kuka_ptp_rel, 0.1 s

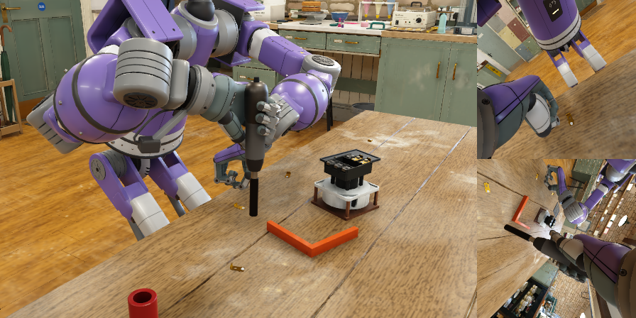R joints 73 65 -11 77 123 -83 -142, 573 -377 1042, 87 35 -36, -42 90 -15, 0, tips 65 96 79, 21 36 80, 5 32 72, -11 30 66. L joints 105 -7 -92 78 111 -89 -94, 315 -149 804, -2 0 -100, 100 5 -2, 0, tips 15 -44 103, 20 -50 104, 7 -44 74, -10 -40 66. Torso joints 350. Base. Camera 883 -948 1254, -53 77 -36, 82 57 0

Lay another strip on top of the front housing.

R: PTP_REL {A1 0.01, A2 -0.01, A3 -0.01, A4 -0.05, A5 0.00, A6 -0.02, A7 -0.03}
L: PTP_REL {A1 -0.27, A2 -0.38, A3 -0.13, A4 -0.59, A5 -0.21, A6 0.07, A7 -0.23}
L: GRIP(1.7)
